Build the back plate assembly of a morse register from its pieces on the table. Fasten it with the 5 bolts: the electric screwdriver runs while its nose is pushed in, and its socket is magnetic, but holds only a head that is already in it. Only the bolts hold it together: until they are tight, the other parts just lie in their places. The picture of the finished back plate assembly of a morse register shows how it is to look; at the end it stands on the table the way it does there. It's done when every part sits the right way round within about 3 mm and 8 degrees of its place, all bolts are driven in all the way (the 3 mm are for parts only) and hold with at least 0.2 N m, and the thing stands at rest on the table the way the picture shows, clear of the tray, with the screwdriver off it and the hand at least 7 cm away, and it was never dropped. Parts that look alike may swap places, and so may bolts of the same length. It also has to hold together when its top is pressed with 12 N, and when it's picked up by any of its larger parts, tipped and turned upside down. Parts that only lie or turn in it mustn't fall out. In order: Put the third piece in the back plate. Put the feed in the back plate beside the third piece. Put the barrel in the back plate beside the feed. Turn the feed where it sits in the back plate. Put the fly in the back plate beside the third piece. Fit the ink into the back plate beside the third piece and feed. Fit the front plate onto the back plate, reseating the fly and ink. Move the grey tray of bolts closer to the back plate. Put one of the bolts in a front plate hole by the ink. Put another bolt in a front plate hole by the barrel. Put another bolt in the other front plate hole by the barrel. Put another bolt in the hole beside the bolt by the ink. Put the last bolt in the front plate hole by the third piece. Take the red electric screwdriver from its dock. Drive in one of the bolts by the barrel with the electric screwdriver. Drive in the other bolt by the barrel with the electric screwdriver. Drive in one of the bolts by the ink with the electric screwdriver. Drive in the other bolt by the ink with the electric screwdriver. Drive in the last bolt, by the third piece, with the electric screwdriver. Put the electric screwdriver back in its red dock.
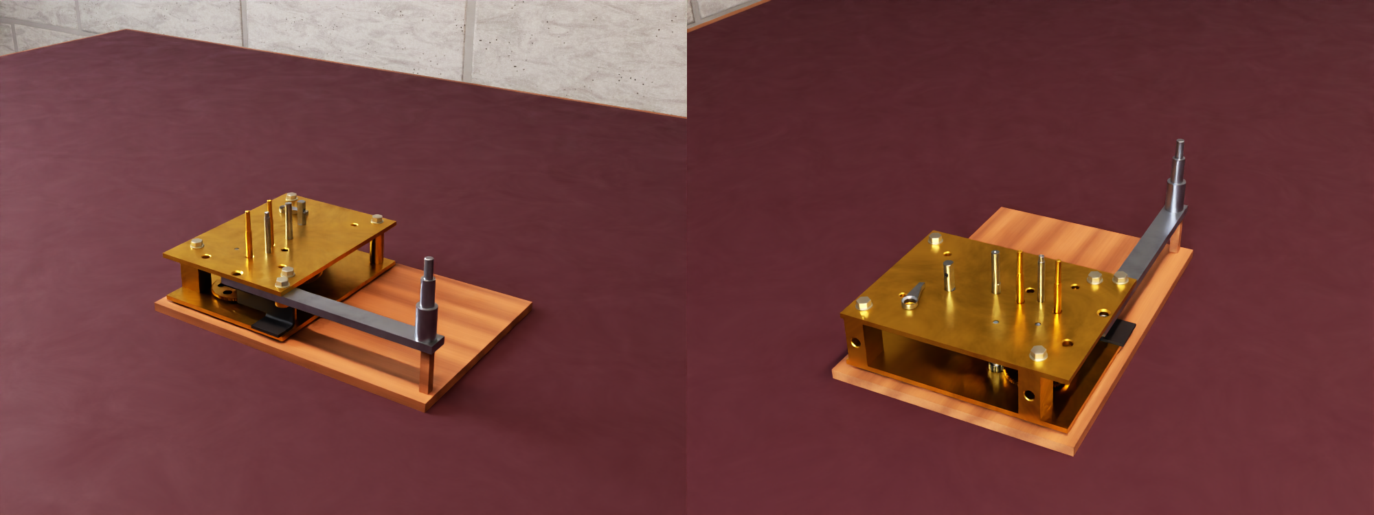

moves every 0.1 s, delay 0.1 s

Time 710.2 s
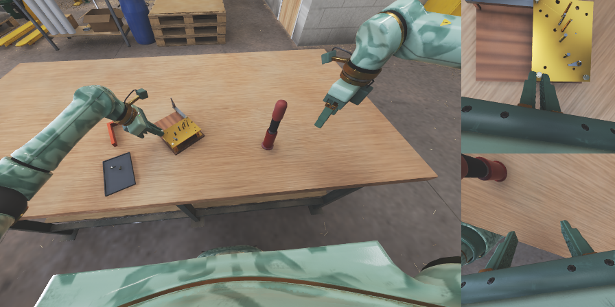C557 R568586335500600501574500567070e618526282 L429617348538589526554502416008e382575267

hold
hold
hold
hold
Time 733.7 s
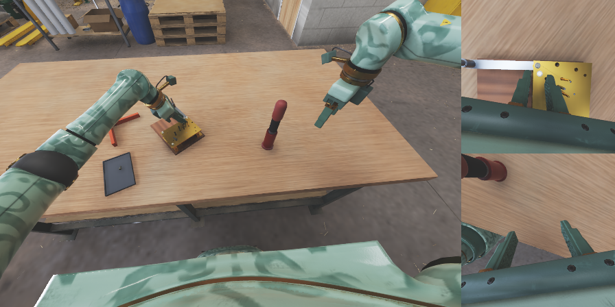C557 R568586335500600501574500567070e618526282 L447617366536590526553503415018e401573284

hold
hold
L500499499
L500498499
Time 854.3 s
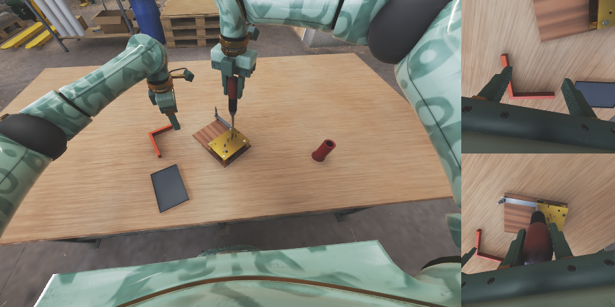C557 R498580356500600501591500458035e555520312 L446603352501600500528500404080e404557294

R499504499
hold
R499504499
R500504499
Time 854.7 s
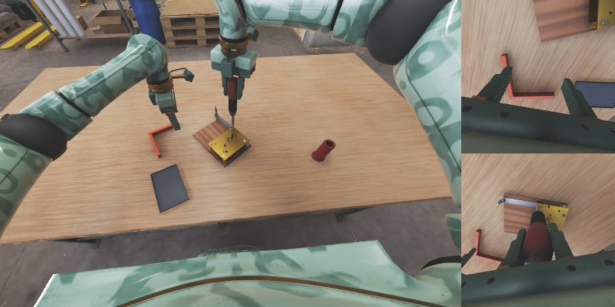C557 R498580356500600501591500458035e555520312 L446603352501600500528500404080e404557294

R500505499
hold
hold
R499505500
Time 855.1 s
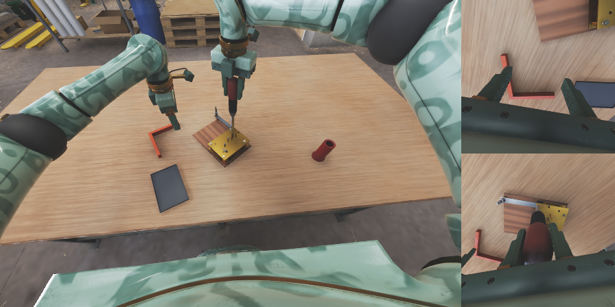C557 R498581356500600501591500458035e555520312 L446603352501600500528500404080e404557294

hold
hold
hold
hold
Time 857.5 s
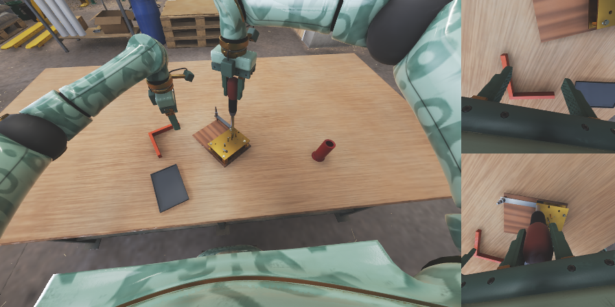C557 R498581356500600501591500458035e555520312 L446603352501600500528500404080e404557294

hold
hold
hold
hold
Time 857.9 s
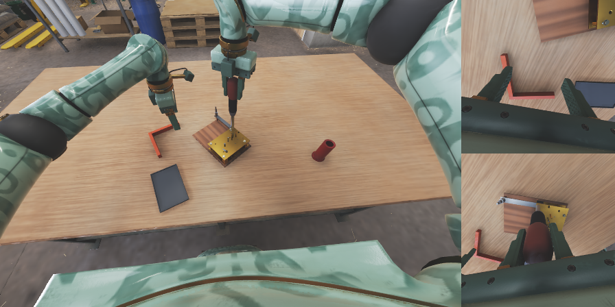C557 R498581356500600501591500458035e555520312 L446603352501600500528500404080e404557294

hold
hold
hold
hold
hold
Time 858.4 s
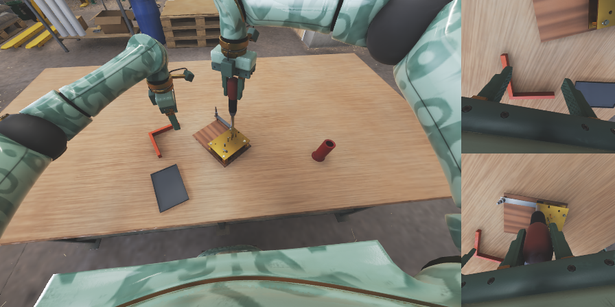C557 R498581356500600501591500458035e555520312 L446603352501600500528500404080e404557294

hold
hold
hold
hold
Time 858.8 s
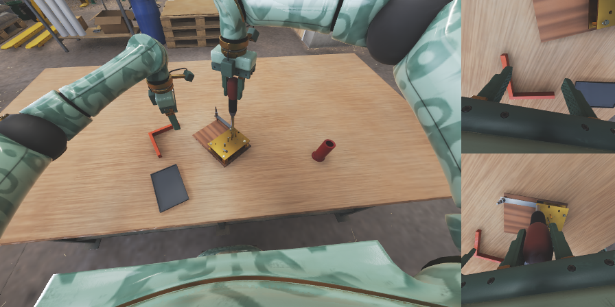C557 R498581356500600501591500458035e555520312 L446603352501600500528500404080e404557294

hold
hold
hold
hold
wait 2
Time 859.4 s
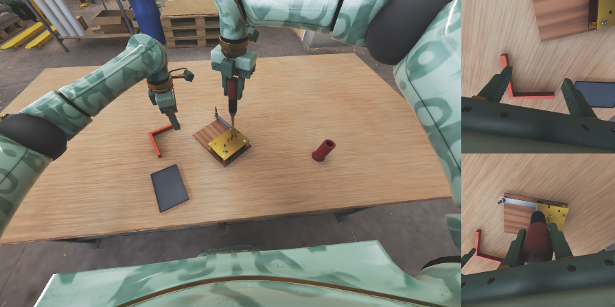C557 R498581356500600501591500458035e555520312 L446603352501600500528500404080e404557294

hold
hold
hold
hold
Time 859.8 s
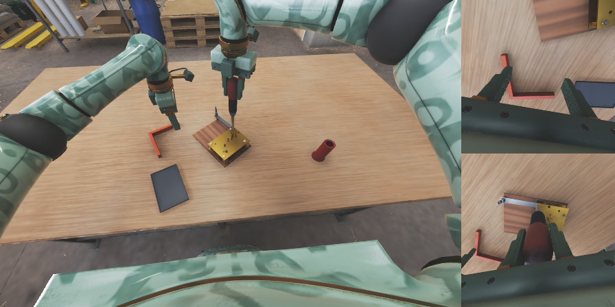C557 R498581356500600501591500458035e555520312 L446603352501600500528500404080e404557294

hold
hold
hold
hold
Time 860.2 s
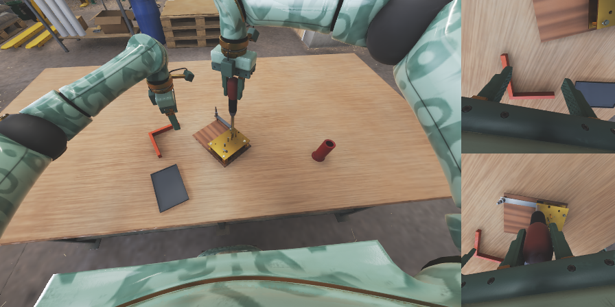C557 R498581356500600501591500458035e555520312 L446603352501600500528500404080e404557294

hold
hold
hold
hold
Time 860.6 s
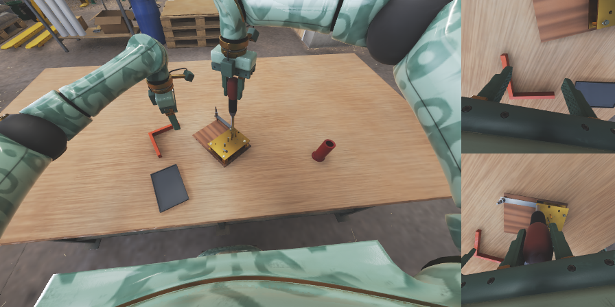C557 R498581356500600501591500458035e555520312 L446603352501600500528500404080e404557294

hold
hold
hold
hold
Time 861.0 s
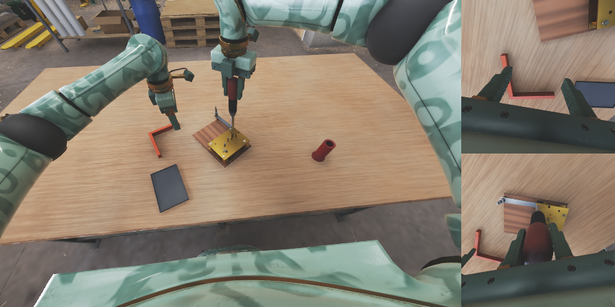C557 R498581356500600501591500458035e555520312 L446603352501600500528500404080e404557294

hold
hold
hold
hold
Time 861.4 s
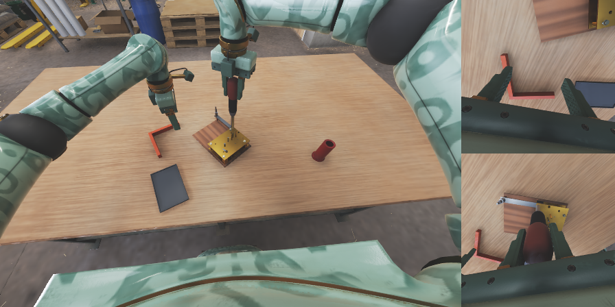C557 R498581356500600501591500458035e555520312 L446603352501600500528500404080e404557294

hold
hold
hold
hold
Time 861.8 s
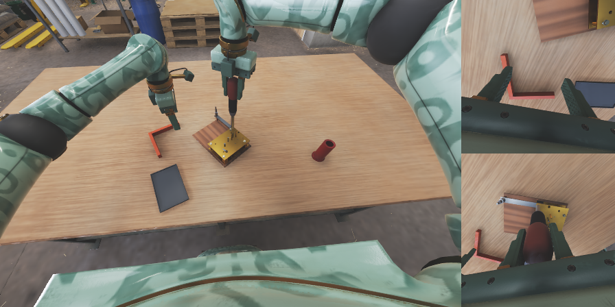C557 R498581356500600501591500458035e555520312 L446603352501600500528500404080e404557294

hold
hold
hold
hold
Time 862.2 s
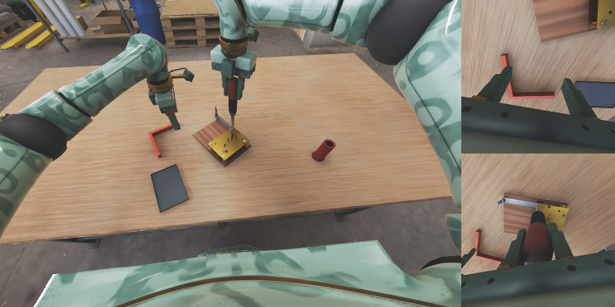C557 R498581356500600501591500458035e555520312 L446603352501600500528500404080e404557294

hold
hold
hold
hold
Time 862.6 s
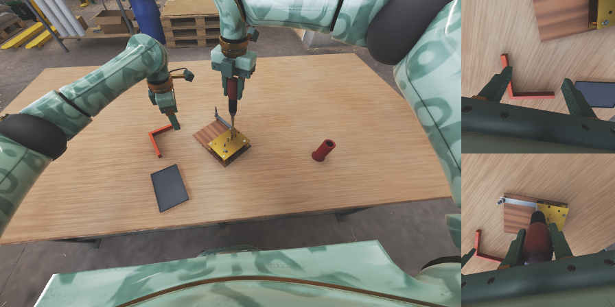C557 R498581356500600501591500458035e555520312 L446603352501600500528500404080e404557294

hold
hold
hold
hold
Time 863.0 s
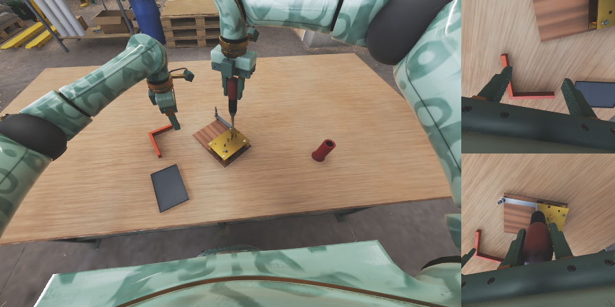C557 R498581356500600501591500458035e555520312 L446603352501600500528500404080e404557294

hold
hold
hold
hold
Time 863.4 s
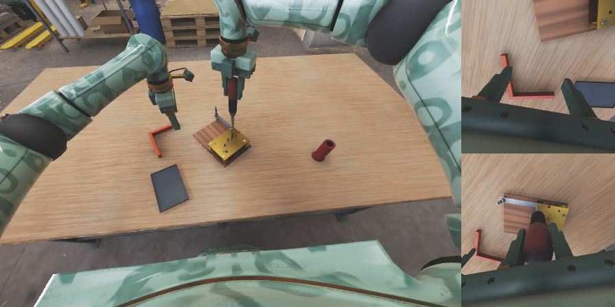C557 R498581356500600501591500458035e555520312 L446603352501600500528500404080e404557294

hold
hold
hold
hold
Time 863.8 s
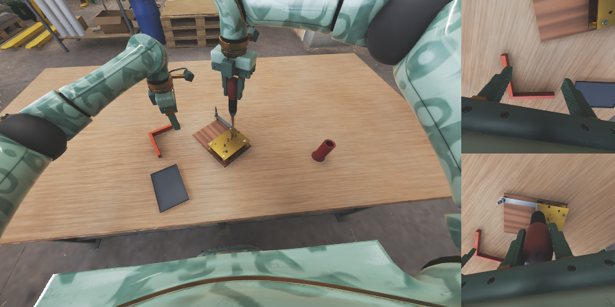C557 R498581356500600501591500458035e555520312 L446603352501600500528500404080e404557294

hold
hold
hold
hold
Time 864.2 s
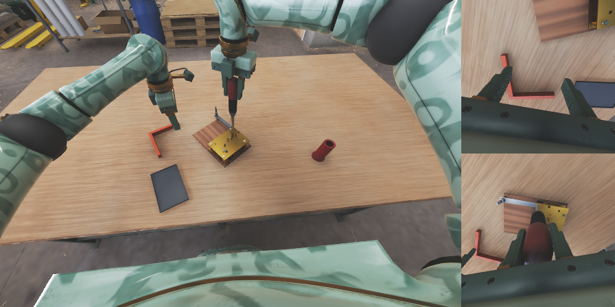C557 R498581356500600501591500458035e555520312 L446603352501600500528500404080e404557294

hold
hold
hold
hold
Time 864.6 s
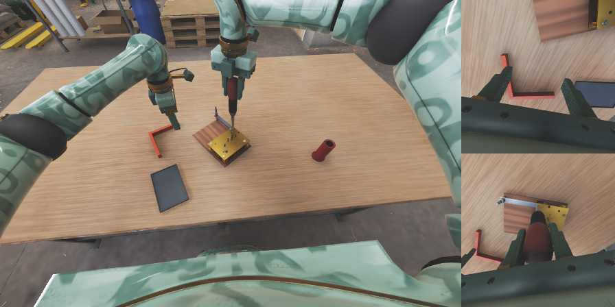C557 R498581356500600501591500458035e555520312 L446603352501600500528500404080e404557294

hold
hold
hold
hold
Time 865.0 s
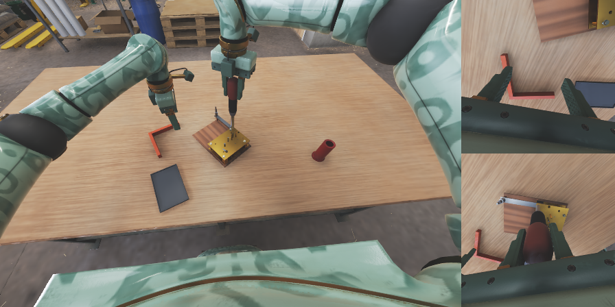C557 R498581356500600501591500458035e555520312 L446603352501600500528500404080e404557294

hold
hold
hold
hold
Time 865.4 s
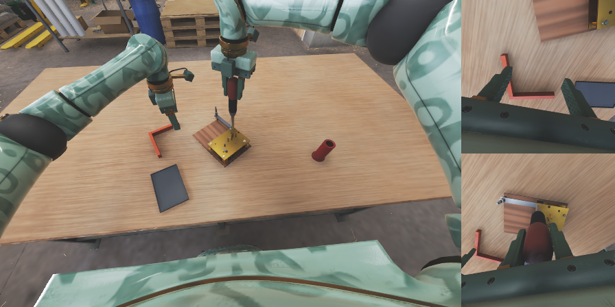C557 R498581356500600501591500458035e555520312 L446603352501600500528500404080e404557294

hold
hold
hold
hold
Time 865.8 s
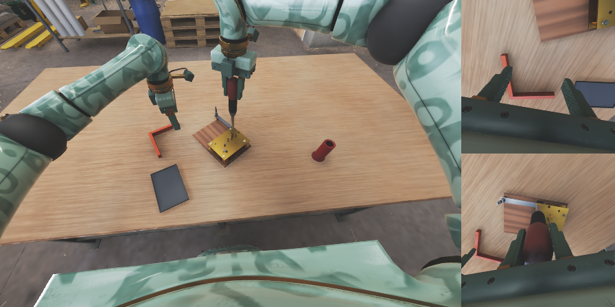C557 R498581356500600501591500458035e555520312 L446603352501600500528500404080e404557294

hold
hold
hold
hold
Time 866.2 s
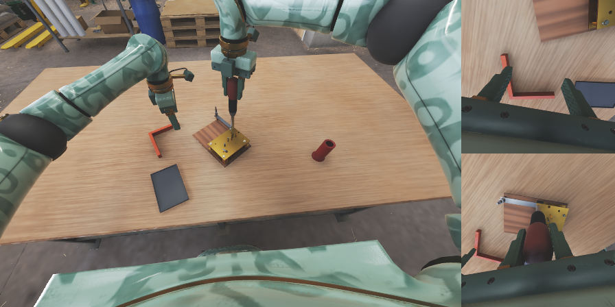C557 R498581356500600501591500458035e555520312 L446603352501600500528500404080e404557294

hold
hold
hold
hold
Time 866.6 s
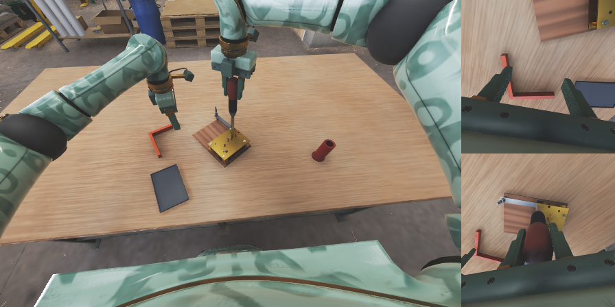C557 R498581356500600501591500458035e555520312 L446603352501600500528500404080e404557294

hold
hold
hold
hold
